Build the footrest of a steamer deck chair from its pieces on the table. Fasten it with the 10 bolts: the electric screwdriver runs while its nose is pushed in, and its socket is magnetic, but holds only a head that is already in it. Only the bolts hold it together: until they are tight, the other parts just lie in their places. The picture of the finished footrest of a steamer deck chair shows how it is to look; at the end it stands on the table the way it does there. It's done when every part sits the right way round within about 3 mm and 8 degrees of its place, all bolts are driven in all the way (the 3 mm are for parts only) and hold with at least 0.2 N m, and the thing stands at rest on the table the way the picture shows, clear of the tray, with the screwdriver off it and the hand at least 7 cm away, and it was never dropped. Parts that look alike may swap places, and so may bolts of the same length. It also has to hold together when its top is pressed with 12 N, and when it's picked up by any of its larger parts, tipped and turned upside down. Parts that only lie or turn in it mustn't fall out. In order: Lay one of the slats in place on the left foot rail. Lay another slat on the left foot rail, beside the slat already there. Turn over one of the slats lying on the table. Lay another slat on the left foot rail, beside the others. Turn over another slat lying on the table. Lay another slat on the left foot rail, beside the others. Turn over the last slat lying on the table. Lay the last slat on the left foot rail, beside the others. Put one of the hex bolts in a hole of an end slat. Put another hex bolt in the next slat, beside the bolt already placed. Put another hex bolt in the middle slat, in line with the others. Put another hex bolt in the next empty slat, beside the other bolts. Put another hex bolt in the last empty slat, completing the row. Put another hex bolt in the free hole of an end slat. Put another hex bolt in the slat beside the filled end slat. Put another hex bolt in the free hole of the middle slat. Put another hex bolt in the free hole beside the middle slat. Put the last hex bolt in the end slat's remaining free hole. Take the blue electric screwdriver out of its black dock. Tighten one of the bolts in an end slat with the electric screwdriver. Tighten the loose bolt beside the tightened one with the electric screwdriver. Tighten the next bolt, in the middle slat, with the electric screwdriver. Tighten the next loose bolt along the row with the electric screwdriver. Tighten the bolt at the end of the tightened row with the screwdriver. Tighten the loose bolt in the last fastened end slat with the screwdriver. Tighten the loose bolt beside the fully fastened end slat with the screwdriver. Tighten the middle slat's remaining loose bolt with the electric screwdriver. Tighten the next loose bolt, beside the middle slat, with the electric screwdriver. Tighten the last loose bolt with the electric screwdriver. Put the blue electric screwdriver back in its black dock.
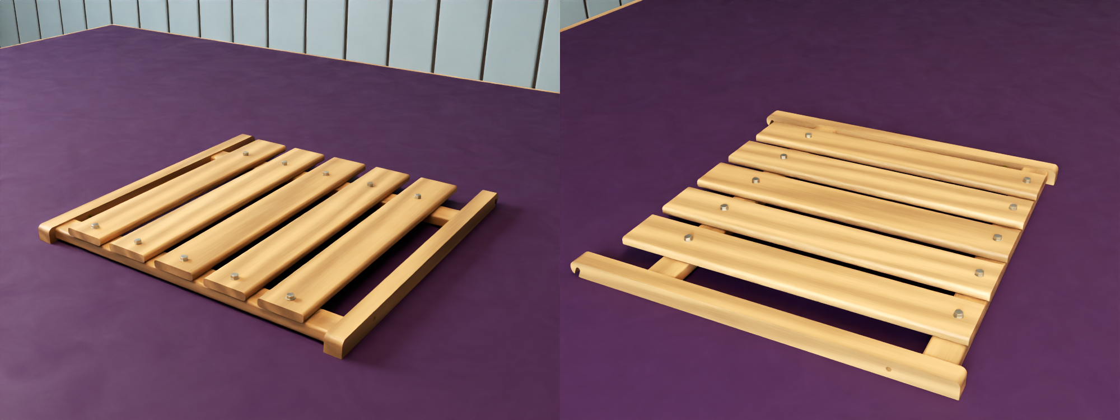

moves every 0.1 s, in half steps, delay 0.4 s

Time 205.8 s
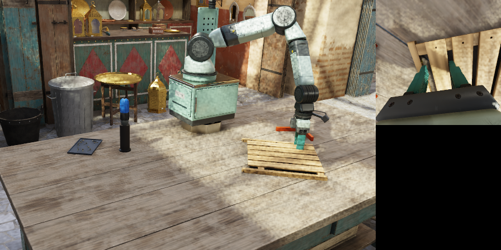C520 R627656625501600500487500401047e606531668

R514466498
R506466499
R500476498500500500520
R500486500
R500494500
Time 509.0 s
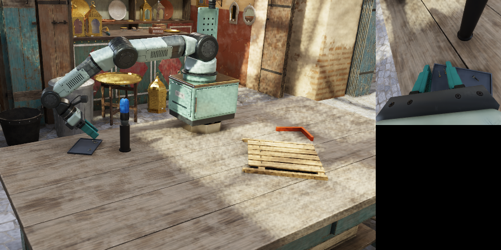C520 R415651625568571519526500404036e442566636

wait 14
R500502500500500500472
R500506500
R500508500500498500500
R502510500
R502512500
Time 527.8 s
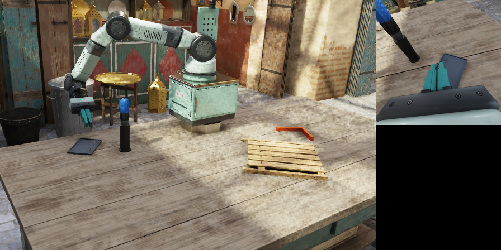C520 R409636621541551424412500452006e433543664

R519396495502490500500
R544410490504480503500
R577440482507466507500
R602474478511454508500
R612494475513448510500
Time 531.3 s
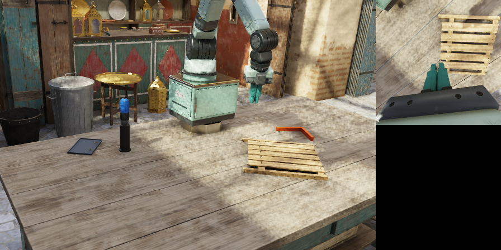C520 R571599596497598518599500514006e534487633

R615500504485448490500e542524488
R613500503487448488500
R617500504488448486500
R616502508490448486500
R608512507492450487500
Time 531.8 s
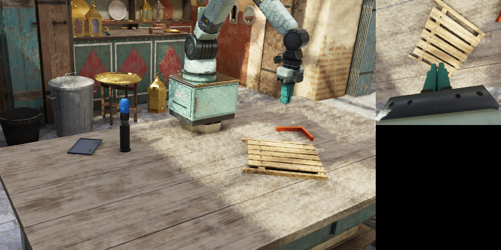C520 R601599596498600502581500558006e547491633

R594540505492456487500
R568570503495468489500
R538596503497482494500
R510608499
R496612499
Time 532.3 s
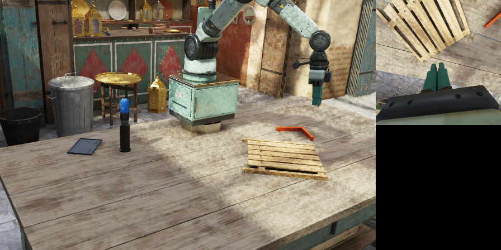C520 R630601597510599495546500589006e559499628

R496608499
R498598500
R500586500
R500568500
R500548498
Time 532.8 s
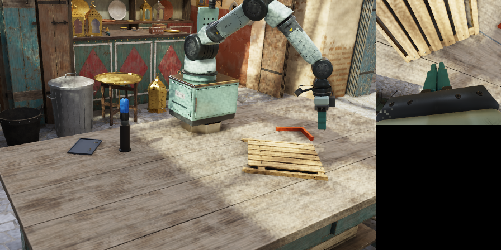C520 R637627598515599494535500593006e569514622

R500530498
R502520498
R502512500
R500506500
hold
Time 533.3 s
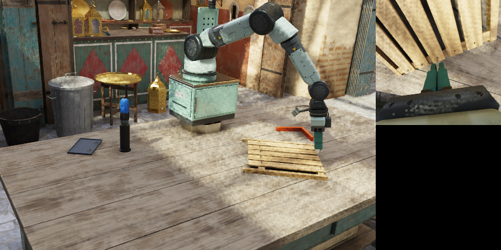C520 R637645597515599494536500593006e577526619

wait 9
R500502502
R496504501
R494504503
R492504503
R494506501
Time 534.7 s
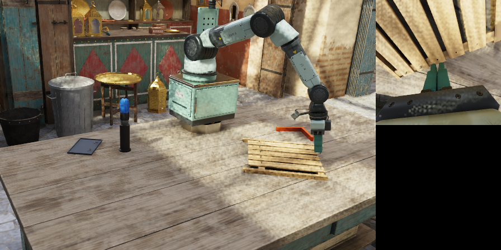C520 R637647597515599494536500593006e578528619

R494506501
R492506503
R492506503
R492506501
R496508501
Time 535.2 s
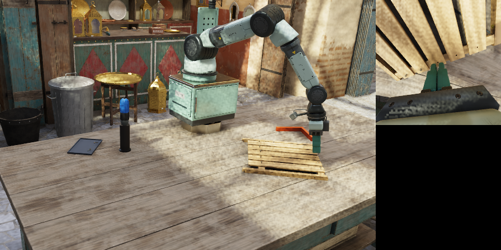C520 R636648598515599494536500593006e578528619

R498510502
R500508502
R500506500e497508492
R500506500
hold
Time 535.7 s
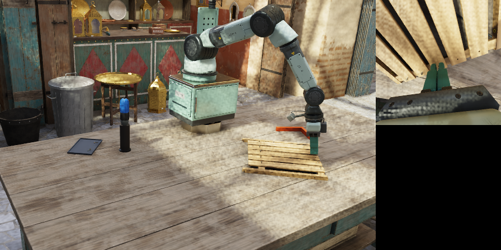C520 R634650598515599494536500593006e578528619

R500502500
R498504500
R498504500500500498500
R498504500499500496500
R500502500497500494500
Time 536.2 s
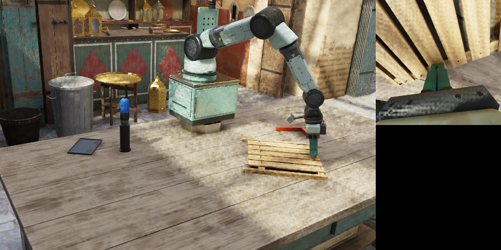C520 R634652599515599494536500593006e577530618

R500502500497500492500
R500502500497500492500
R498504500497500494500
hold
R500500500
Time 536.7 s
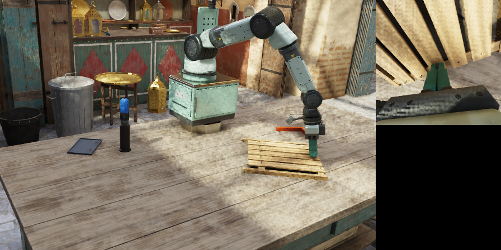C520 R634653599518598493536500593006e578529618

hold
hold
hold
R500500500500500500518
hold
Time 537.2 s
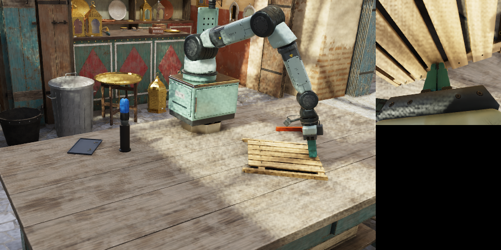C520 R634653599522597491536500593006e578528619

hold
hold
hold
hold
hold
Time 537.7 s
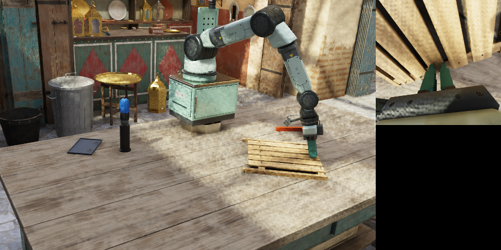C520 R634653599522597491536500593022e578528619

hold
hold
hold
hold
hold
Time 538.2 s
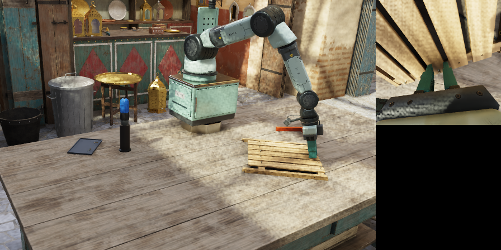C520 R634653599522597491536500593024e578528619

hold
hold
hold
hold
hold
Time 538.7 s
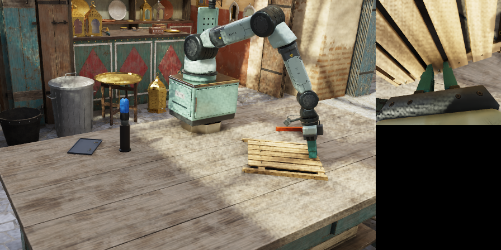C520 R634653599522597491536500593024e578528619

hold
hold
hold
hold
hold
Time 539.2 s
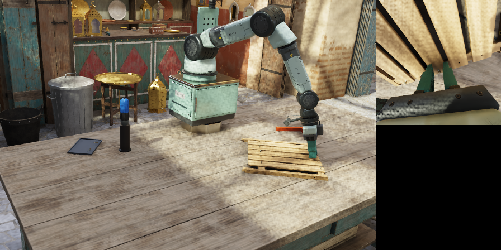C520 R634653599522597491536500593024e578528619

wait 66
R500494500
R500480500
R500460500
R500440500
R500420500500500500512
R500402498
R500394500
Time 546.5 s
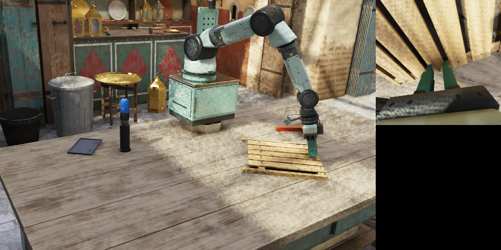C520 R634651599522597491536500593024e577527619

R500390500
R500386500
R498388502
R484398500503506505500
R452418497507514511500
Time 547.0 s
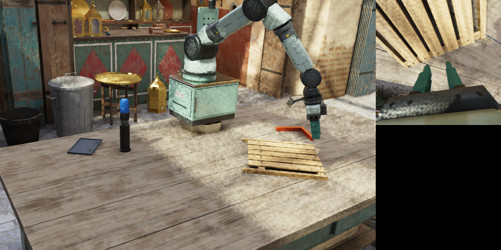C520 R634630599522597491536500593036e568513622

R420442495508522517500
R396472496511530522500
R383492496515534524500
R377502495517534526500e460486499
R379502496519534525500
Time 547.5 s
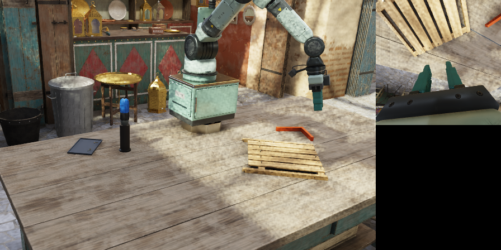C520 R629603599519598492540500592036e556498628

R383502498519534523500
R383500498521534521500
R385498496522532519500
R381500496524534519500
R383500498524534517500
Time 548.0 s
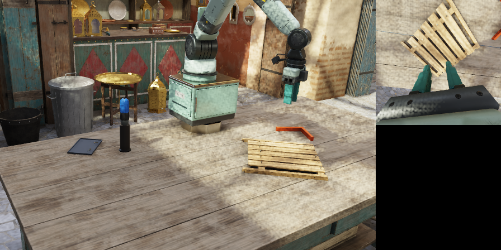C520 R600599598497600502564500576036e545492631

R389498499524532515500
R385496498526534516500
R391498499526532514500
R389498499527532512500
R391498499527532510500
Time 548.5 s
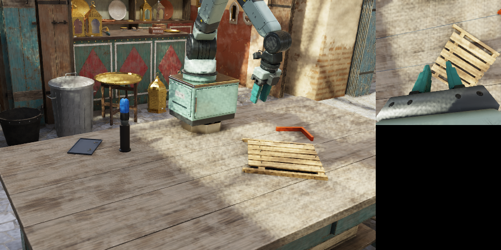C520 R570599597485596525584499554036e535490629

R391498501525534507500e443520474
R394498506524532505500
R390496509522534503500
R394496510518532502500
R393498512514532500500
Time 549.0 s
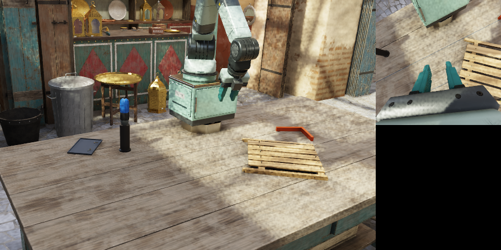C520 R540598597487585551597500526036e524493623

R395500514512530500500
R395500518508530499500
R398500520504530501500
R396498524502532500500
R396500524502530500500
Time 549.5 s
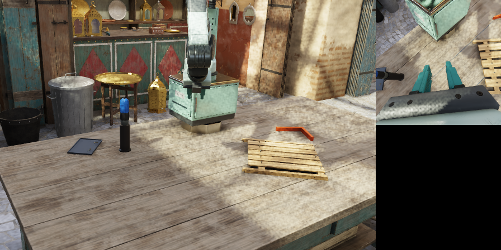C520 R512597600503574567600500496036e508498619

R396500524502530500500
R397500526500530500500e435516519
R397500526500528502500
R396500526500528502500
R396502524500530500500
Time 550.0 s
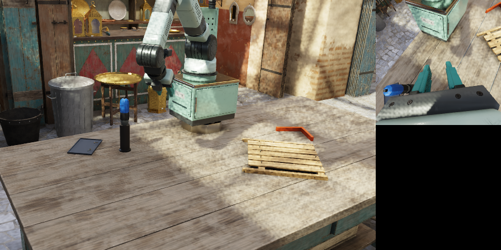C520 R485597605523571567595500468036e493500622

R396500524500530500500
R396500524500530500500
R396500522500530500500
R394502524500530500500
R396508522500528500500
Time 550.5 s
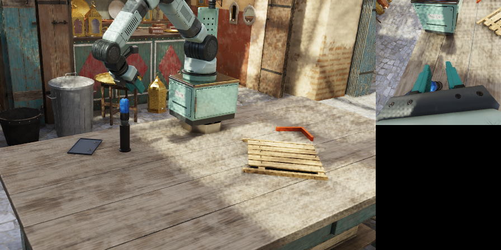C520 R457597612540571558582500443036e476506626

R402516523500528500500
R414536521500524502500
R440570514500518502500
R469596506
R490608501500502500500
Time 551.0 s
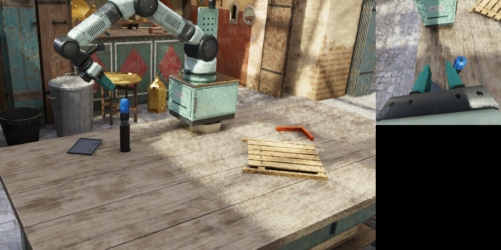C520 R429597618555570545564500423036e459519631

R498610500
R502612500
R502608498500500500500
R500600498
R500584500
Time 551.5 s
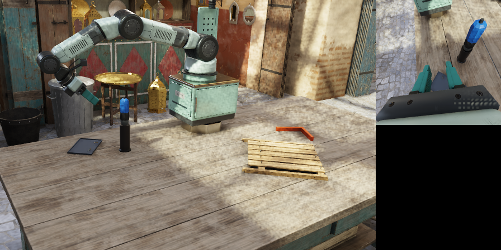C520 R416616621560571538553500415036e447540633

R500566500
R500546500
R500530500
R500520500
R500512500
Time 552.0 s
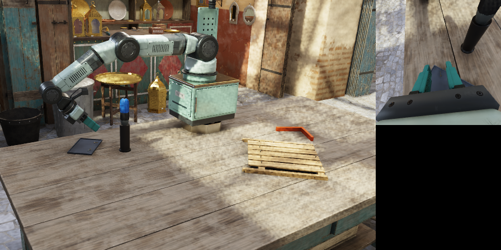C520 R416643621560570538553500415036e444562632

R498506500
R498502500
hold
hold
hold
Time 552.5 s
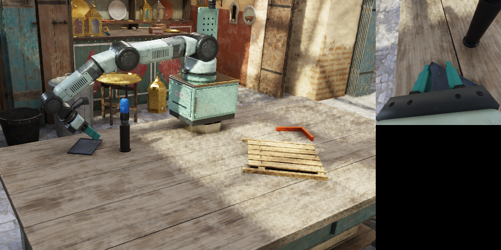C520 R416651621560570538553500415036e443569633

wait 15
R500502500500502500475
R502506500
R502510502500502500500
R502512502500502500500
R502510502
R502510502500502500500
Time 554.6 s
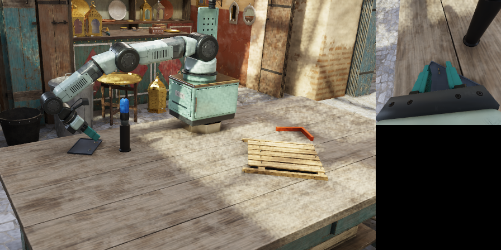C520 R416651621560571537553500415036e443570633

R502510502
R502510502
R502508500
R500506500
R500506500
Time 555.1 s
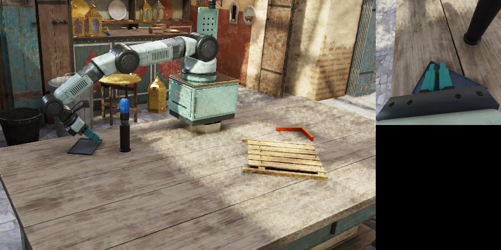C520 R416654622561571536551500414011e443572633

R500506502
hold
R500500500
hold
hold
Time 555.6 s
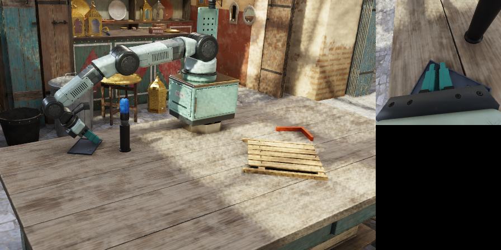C520 R417656622561571536551500414011e443573634

hold
hold
hold
hold
R500500500500500500489
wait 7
